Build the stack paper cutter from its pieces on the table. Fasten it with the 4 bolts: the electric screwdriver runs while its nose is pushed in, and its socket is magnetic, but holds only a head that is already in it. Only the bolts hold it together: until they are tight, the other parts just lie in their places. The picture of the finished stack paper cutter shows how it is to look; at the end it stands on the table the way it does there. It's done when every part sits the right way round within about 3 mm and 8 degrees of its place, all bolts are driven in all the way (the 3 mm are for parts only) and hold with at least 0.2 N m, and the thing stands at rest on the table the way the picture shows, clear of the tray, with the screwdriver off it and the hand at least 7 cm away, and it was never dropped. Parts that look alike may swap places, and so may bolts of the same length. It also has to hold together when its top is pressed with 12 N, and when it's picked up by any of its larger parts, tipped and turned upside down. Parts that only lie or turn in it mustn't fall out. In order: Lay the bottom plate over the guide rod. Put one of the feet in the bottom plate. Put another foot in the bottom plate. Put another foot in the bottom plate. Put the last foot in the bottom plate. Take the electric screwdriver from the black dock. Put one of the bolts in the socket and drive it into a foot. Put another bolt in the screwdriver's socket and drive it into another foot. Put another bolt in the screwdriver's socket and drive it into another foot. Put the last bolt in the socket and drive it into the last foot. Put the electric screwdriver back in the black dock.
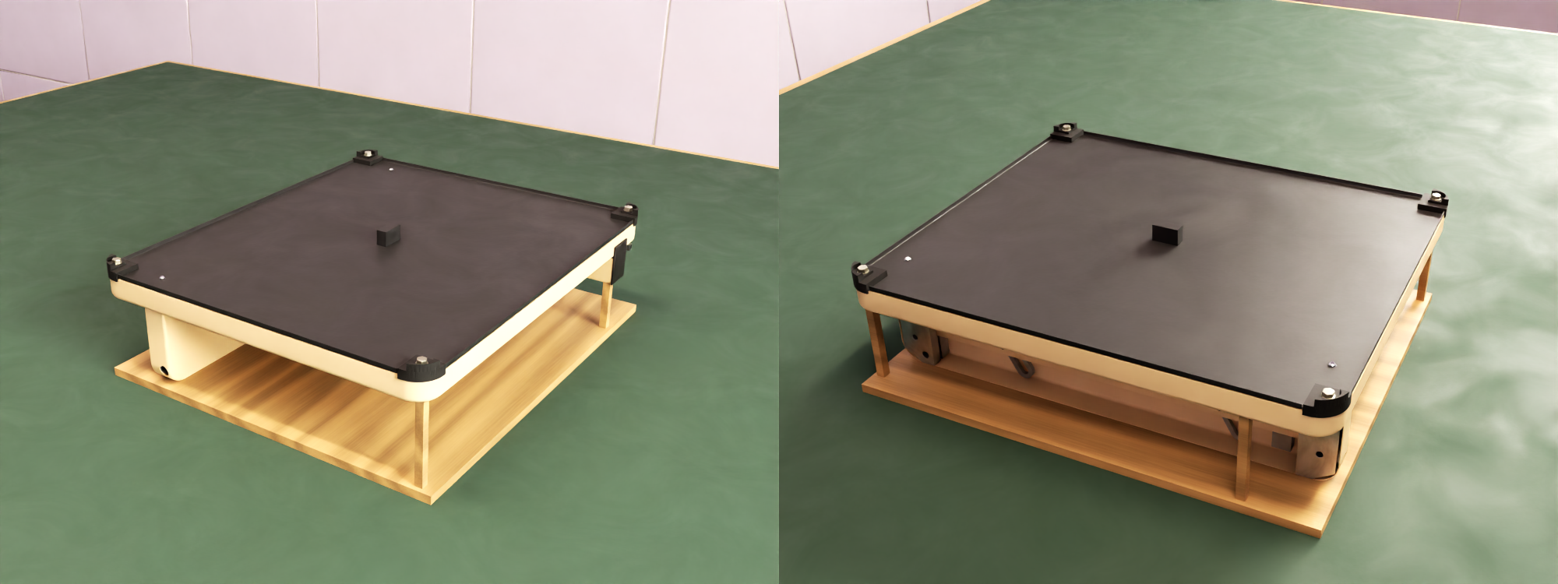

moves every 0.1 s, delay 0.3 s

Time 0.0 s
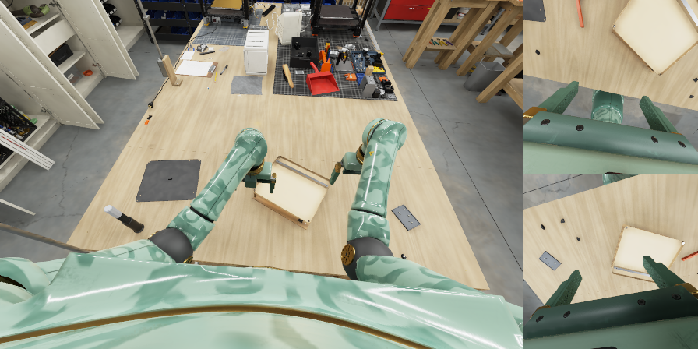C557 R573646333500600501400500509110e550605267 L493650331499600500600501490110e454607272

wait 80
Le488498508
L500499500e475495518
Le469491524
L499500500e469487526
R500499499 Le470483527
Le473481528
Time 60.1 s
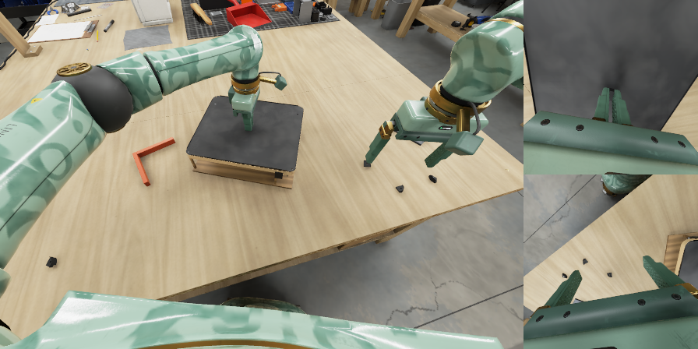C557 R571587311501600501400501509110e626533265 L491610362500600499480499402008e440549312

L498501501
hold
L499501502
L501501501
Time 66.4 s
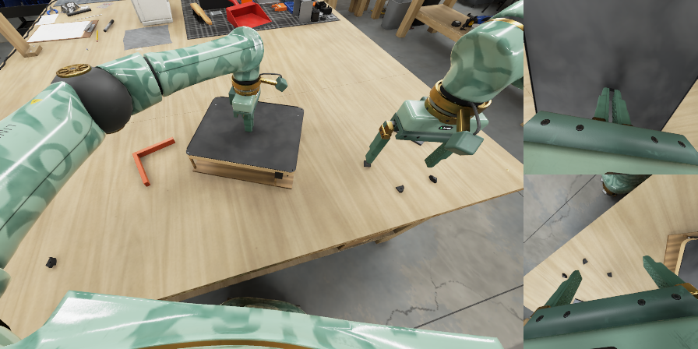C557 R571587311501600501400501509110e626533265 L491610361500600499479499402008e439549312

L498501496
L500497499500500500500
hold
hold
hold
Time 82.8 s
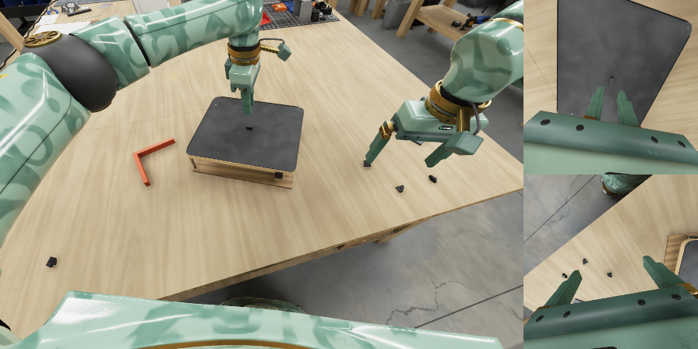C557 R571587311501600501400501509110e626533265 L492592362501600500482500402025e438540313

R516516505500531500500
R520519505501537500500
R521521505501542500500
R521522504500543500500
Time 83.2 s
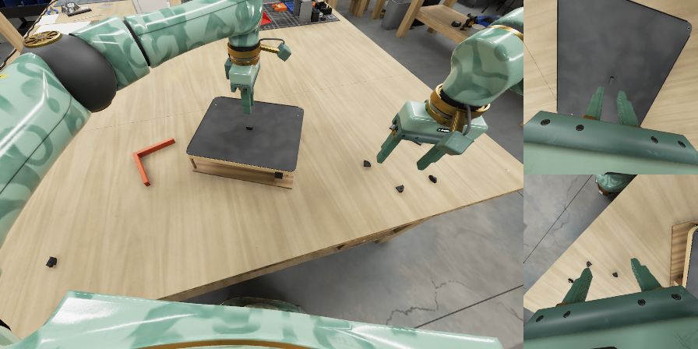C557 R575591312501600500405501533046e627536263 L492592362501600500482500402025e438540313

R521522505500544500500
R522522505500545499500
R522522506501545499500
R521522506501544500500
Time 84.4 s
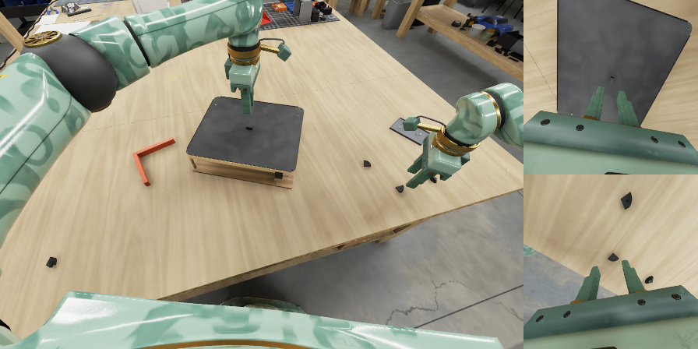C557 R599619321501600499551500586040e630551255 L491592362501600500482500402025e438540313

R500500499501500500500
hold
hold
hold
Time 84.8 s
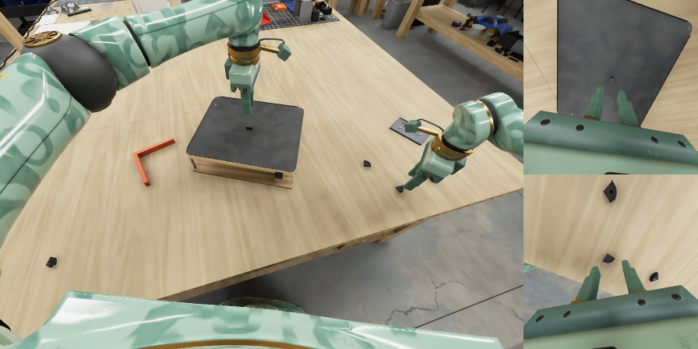C557 R601622321501600499558501581040e630552255 L491592362501600500482500402025e438540313

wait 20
R499501500
R499505499500501500500
R498511498
R498518497
R498520498
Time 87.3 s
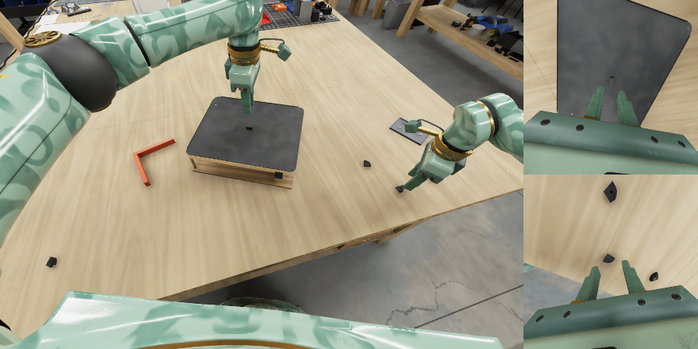C557 R601622321501600499558500581040e630553255 L492592362501600500482500402025e438540313

R498516499500501500500
R499511499
R500507500
R501504500
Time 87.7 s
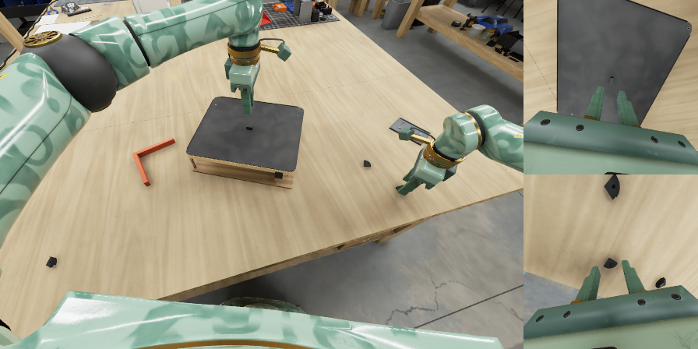C557 R600629320501600499559500581040e629556256 L492592362501600500482500402025e438540313

hold
hold
R500499500500500500484
hold
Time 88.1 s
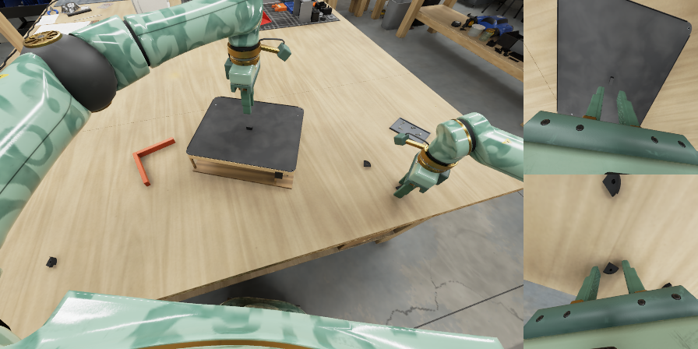C557 R600632320501600499559500580040e628557256 L492592362501600500482500402025e438540313

hold
hold
hold
hold
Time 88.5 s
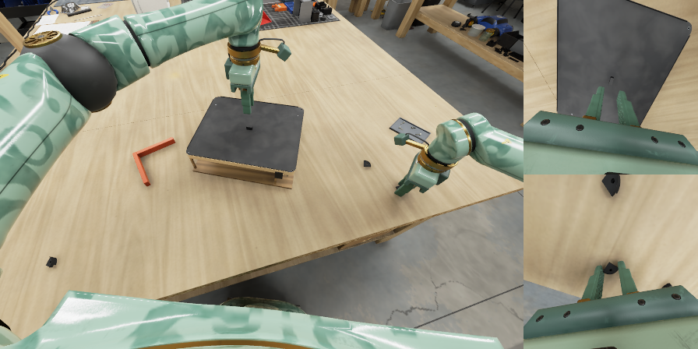C557 R600632321501600499559500580027e628557256 L492592362501600500482500402025e438540313

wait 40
R500499499 L500499499500500500508
R500496499 L501499498501502498500
R500493499 L502499497503504495500
R496487500500502501500 L503498494505508490500
R490481501498506504500 L505496491507512485500
R480477504496513508500 L507495488510516481500
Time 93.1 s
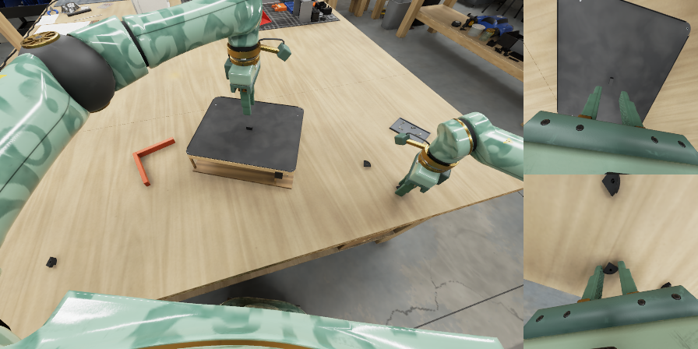C557 R600631321501600499559500580027e628556256 L492592361504600502479502402033e436540313

R470476507493519511500 L508493486513518478500
R460477509490525514500 L509492484516519476500
R454478510487530516500 L508491484518519477500
R450479511484531517500 L508491485520518478500
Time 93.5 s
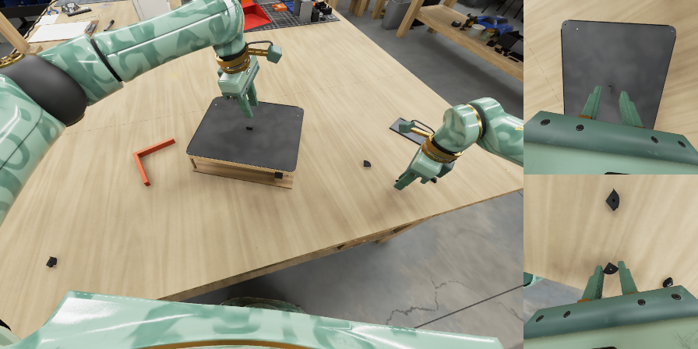C557 R592622322490599495572511569027e627555259 L495591357530595512462523411033e419548309

R450479511482531517500 L508491485521517478500
R450478510480529515500 L507491485522515478500e471531472
R449477510478528515500 L506490485524513479500
R450477511476527514500 L505489485525512479500
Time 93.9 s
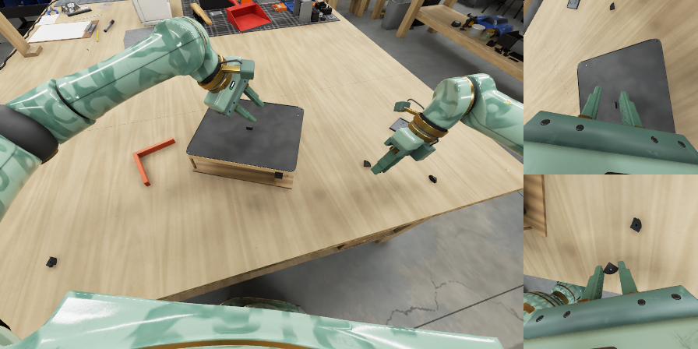C557 R573613327462591484587541527027e621559268 L498587351562575524454559434033e404561300

R452478511474526513500 L505489484526510480500
R453477511472524512500 L505490486524508482500
R453476510470522512500 L505491487522506484500
R453475511469520512500 L503493490517504487500
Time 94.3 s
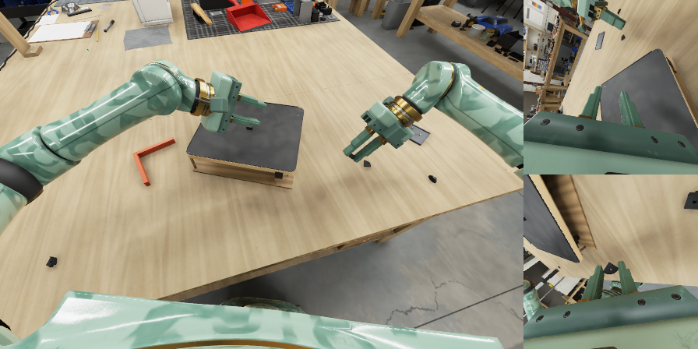C557 R552604332437574475578558475027e611563276 L500583344585543532467589468033e395574288

R452475512468518511500 L502496493511502491500
R452475511466516510500 L501498497506501496500
R452475511465514510500
R456477511467511509500
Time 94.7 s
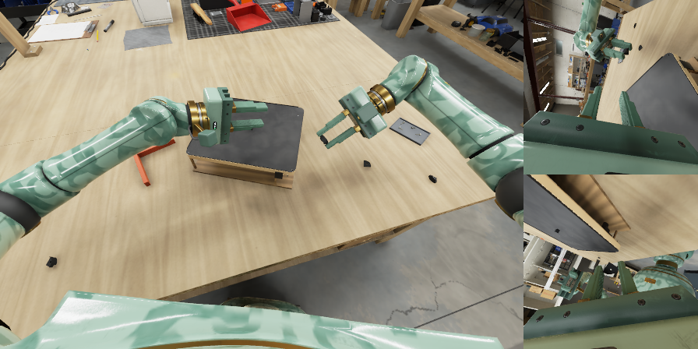C557 R532594337418548469554547430027e598568284 L501580340592519534483598493033e393581280

R462479510471508508500
R473484507479505506500
R482489504486503504500
R491494502493502502500
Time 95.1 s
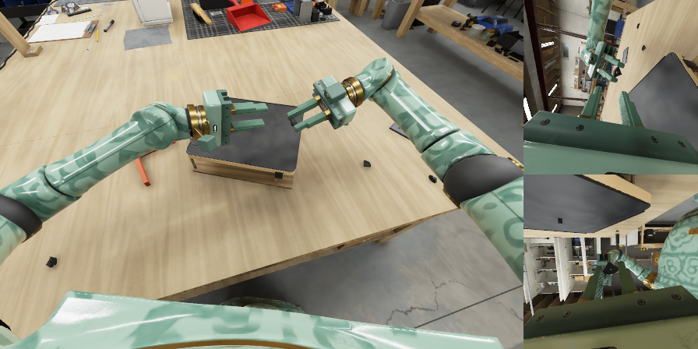C557 R513584341408521466537513408027e584570290 L502580340593517534484599495033e393582279

hold
hold
R501500500500500500500
hold
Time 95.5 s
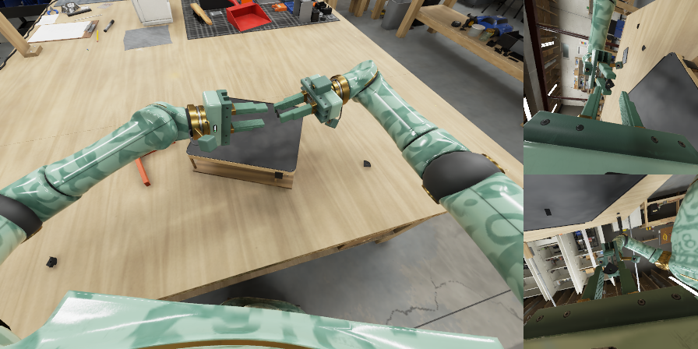C557 R508581342407513466534501406027e579571291 L502580340593517534484599495033e393582279

hold
R500499499
hold
hold
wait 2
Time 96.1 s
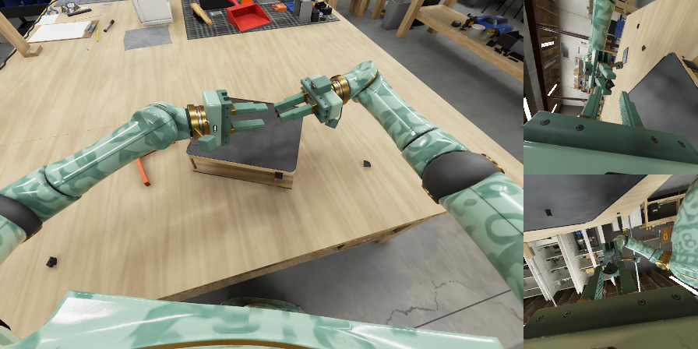C557 R508581342407513466534501406027e579571291 L502580340593517534484599495033e393582279

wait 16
L502500500
L506500501500499500500
L511500502500498501500
L517501504
L518503505500499501500
L514503505
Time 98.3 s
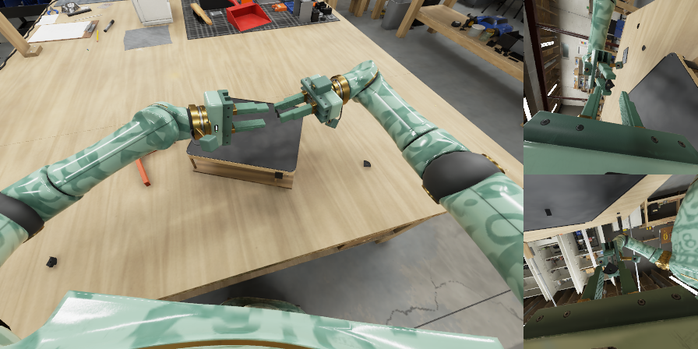C557 R508581342407513466534501406027e579571291 L503580340592517534483598495033e396583281

L509501503
L505500502
L503500501
hold
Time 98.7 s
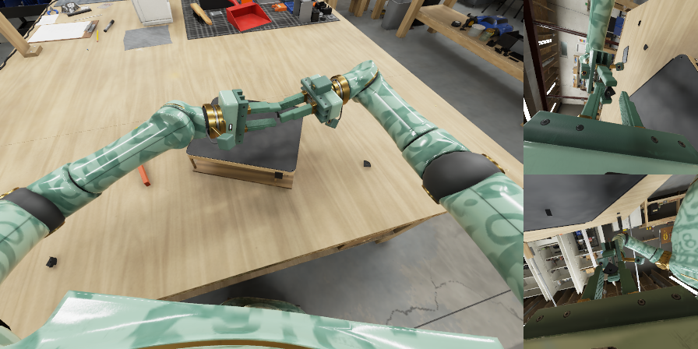C557 R508581342407513466534501406027e579571291 L510581343592518535482598494033e401585284

hold
L500499499500500500485
hold
hold
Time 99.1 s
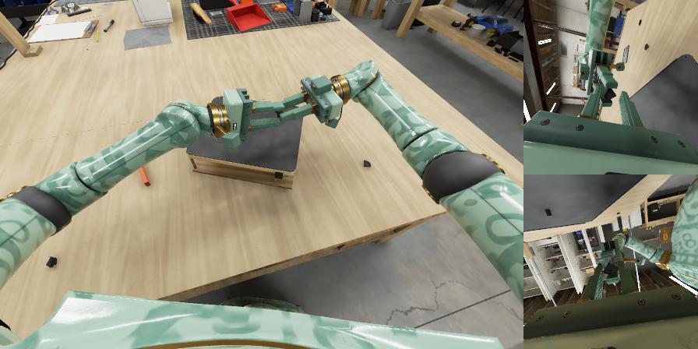C557 R508581342407513466534501406027e579571291 L511581343592518535482598494033e402585284

hold
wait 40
R500499499500500500516
hold
hold
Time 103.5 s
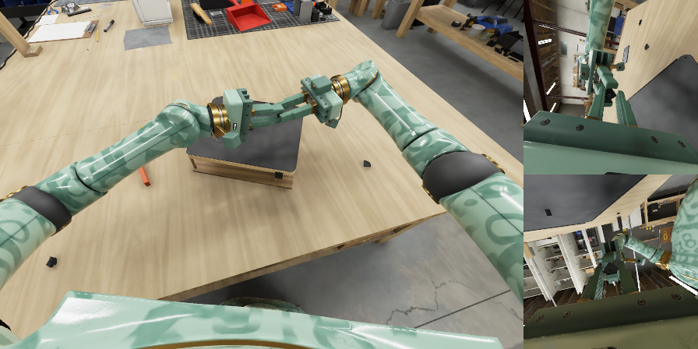C557 R508581342407513466534501406027e579571291 L511581343592518535482598494020e402585284

R500500500
hold
R504499501
R509498503 L499499499
R517498505500500499503 L496499498
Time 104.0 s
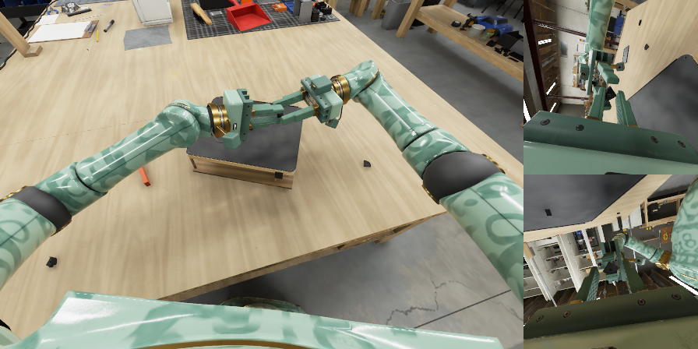C557 R508581342407513466534501406043e579571291 L511581343592519535482598494020e402585284

R523500506502500498500 L493498497500500501500
R531505505504500493494 L490499494502500504500
R537512502507499487500 L490500492504501508500
R542520500510499481500 L494503490506502514500
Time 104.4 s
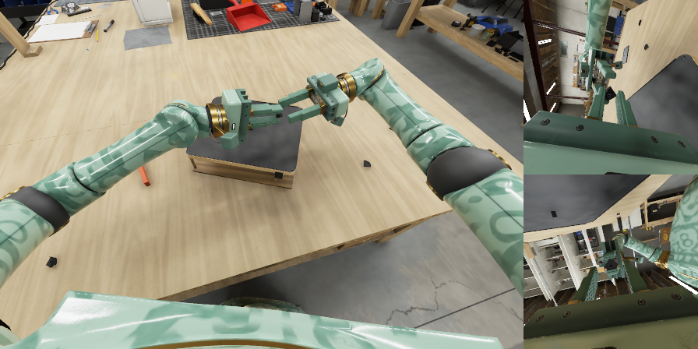C557 R515581344407515467534502406046e581568292 L509581342592519535482598494020e400584283

R545527498513498476500 L499507489508504520500
R548531498515497473500 L505511490511506526500
R549532498515497471500 L509513492512508531500
R549531498515497471500 L511514492512511532500
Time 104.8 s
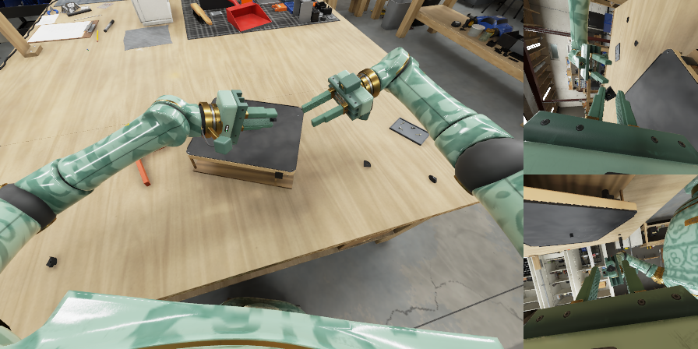C557 R532590345414542469536506407040e591562290 L507583339588533535464593503020e398580285

R550530499514496471500e524493488 L511513490511513532500
R551530498514496470500 L510512489509514532500
R550529498513495470500 L509511490507515532500
R550527498513495471500 L509511490506518531500
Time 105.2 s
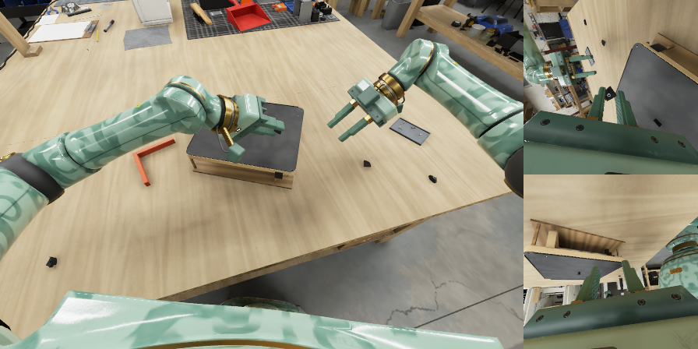C557 R553603345441578479544509411040e603558286 L511588335571563532430566526020e405571296

R547527497512495472500 L508511489504519531500
R540525497510496476500 L508511489502520530500
R530520499507497482500 L508510489500521529500
R519515499504498488500 L507510489498522528500
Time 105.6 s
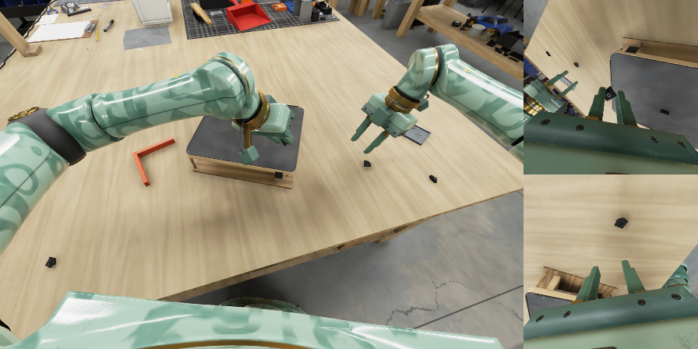C557 R575615344480598493553505415040e611555280 L515593331543587525418527550020e421558308

R509509499502499494500 L507509489496521526500
L506509491496518522500
R500500500 L505509493496514518500
L502508495497509511500
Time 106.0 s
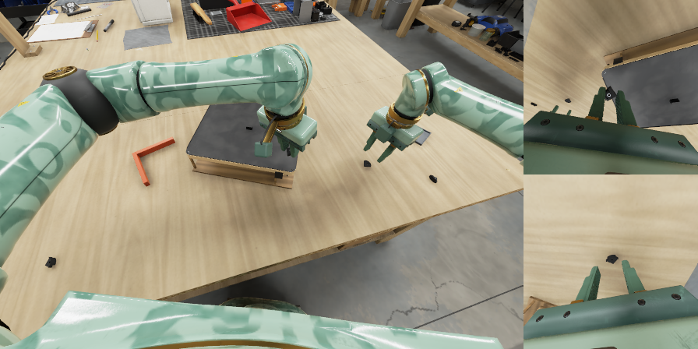C557 R584621344498600500556500417040e613556277 L518597327512598514432498574020e440548312

L501505497498505506500
L500503498
hold
hold
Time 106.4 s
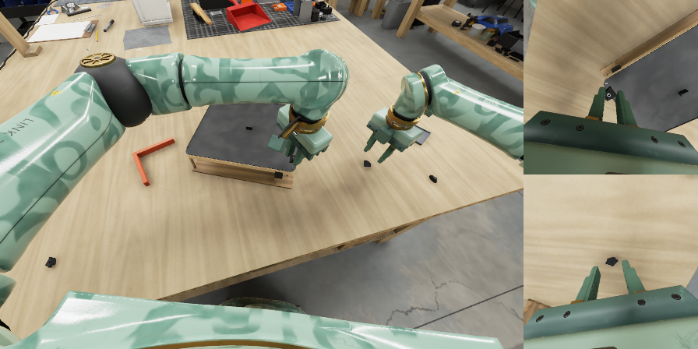C557 R584622344499600500556500417040e613556277 L519601325495599509446490583020e451545311

hold
R500500499
hold
hold
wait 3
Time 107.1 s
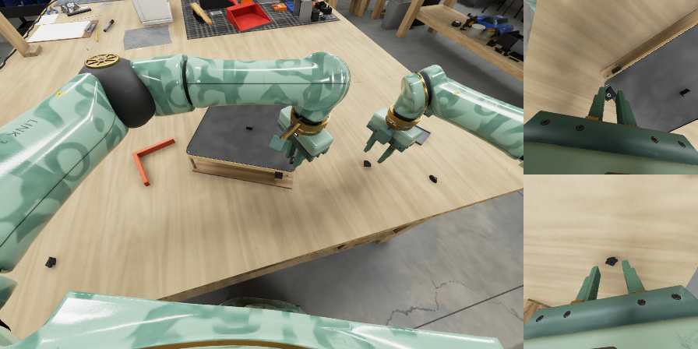C557 R584622344499600500556500417040e613556277 L519601325494599509446490583020e451546311

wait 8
L500502499
L501506499
L502513498501500500500
L502518497
L501518497501500501500
L501512498
L500508499
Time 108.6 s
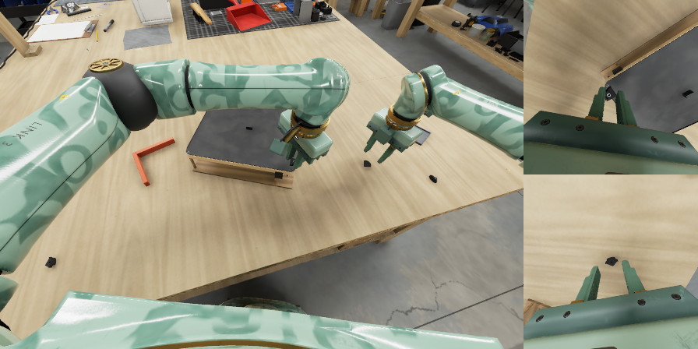C557 R584622344499600500556500417040e613556277 L520605324494599509446489583020e452549311

L500505500500500500507
L499503500
L500501499
L500500499499500499500
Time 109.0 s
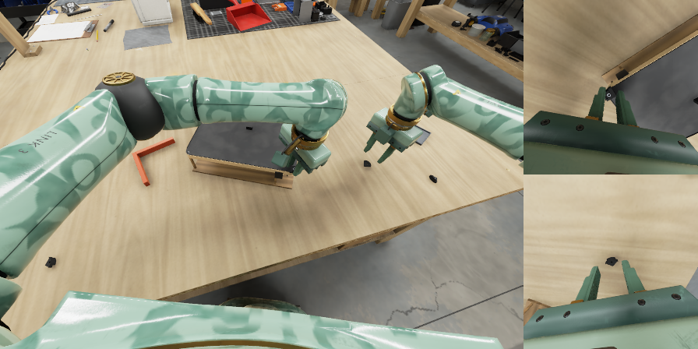C557 R584622344499600500556500417040e613556277 L520610324493599510446488583021e452552310

L500499499498500498500
L499499500496500497500
L499498501494500496500
L499498501494500496500
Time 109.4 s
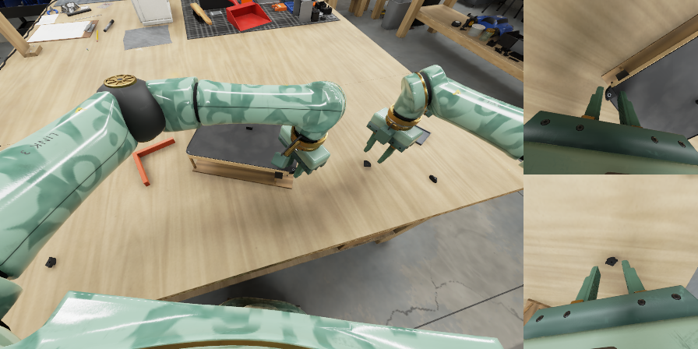C557 R584622344499600500556501417040e613556277 L520611324494599509446489583027e452552310

L498498502495500496500
hold
L499499501
L500499501
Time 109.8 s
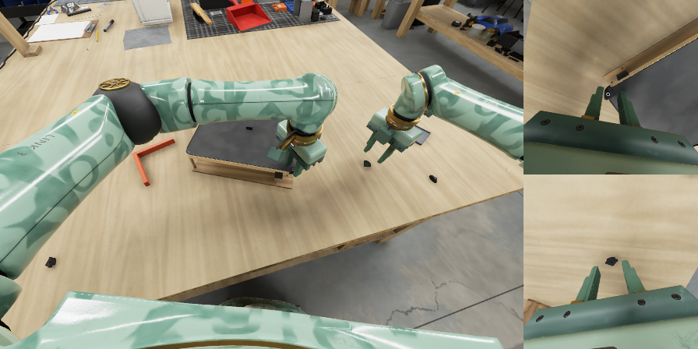C557 R584622344499600500556500417040e613556277 L520610324499600501445499584027e449554310

hold
hold
L498500500
L497500500
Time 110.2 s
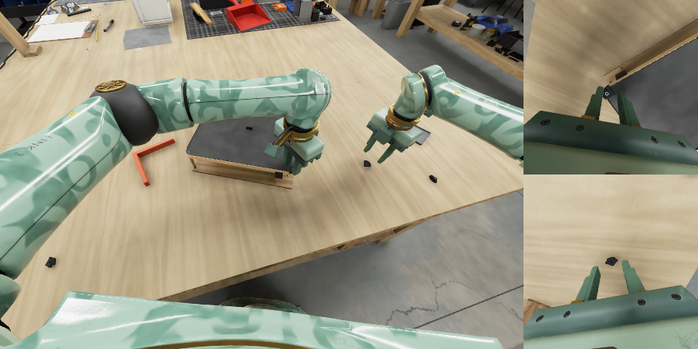C557 R584622344499600500556500417040e613556277 L520610325501600500445501584027e449554310

L498500500
hold
L500500500
hold
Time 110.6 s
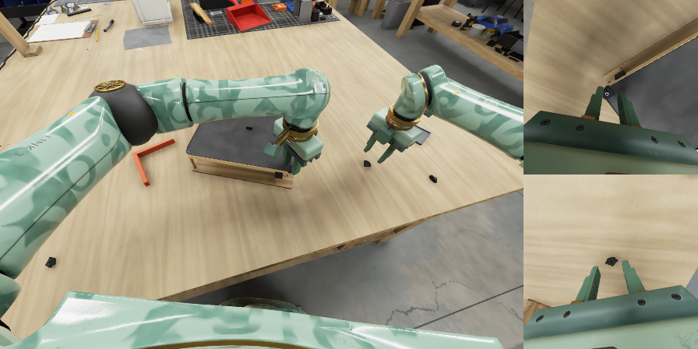C557 R584622344499600500556500417040e613556277 L519610325501600500445500584027e448554310

hold
hold
hold
L500498499
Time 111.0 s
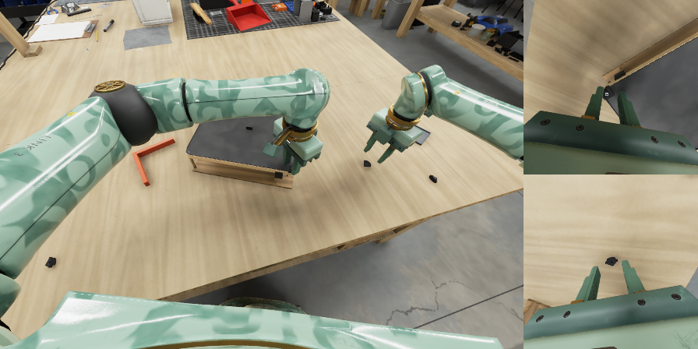C557 R584622344499600500556500417040e613556277 L519610325501600500445501584027e448554310

L501494498
L502486498
L502477498
L501474498
L500478498
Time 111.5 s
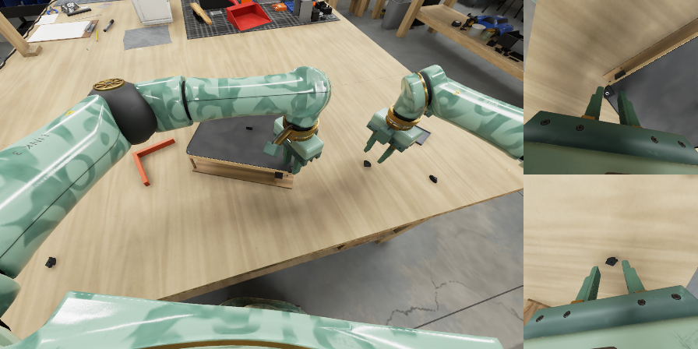C557 R584622344499600500556500417040e613556277 L520608325501600500445500584027e448552311

L500485499
hold
hold
hold
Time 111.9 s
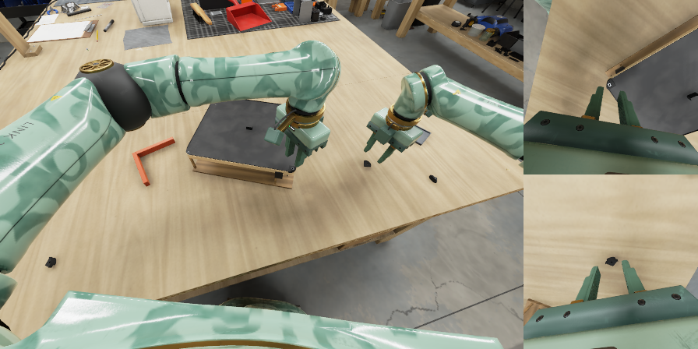C557 R584622344499600500556500417040e613556277 L520599325501600500445500584027e448546312

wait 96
R500501499
R499506498
R499512498
R498518498500499499500
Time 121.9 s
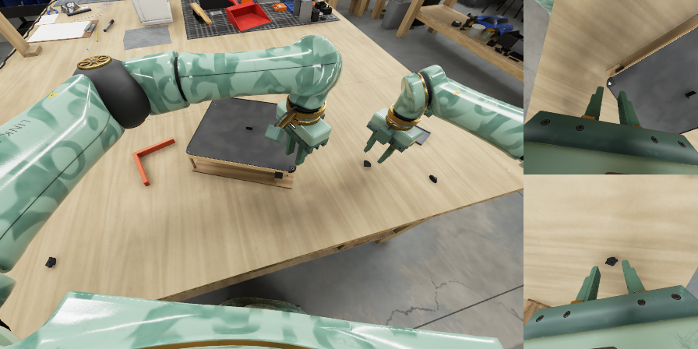C557 R584622344499600500556500417040e613556277 L520599325501600500445500584027e448546312

R498519498
R499516498
R500510499
R500506499
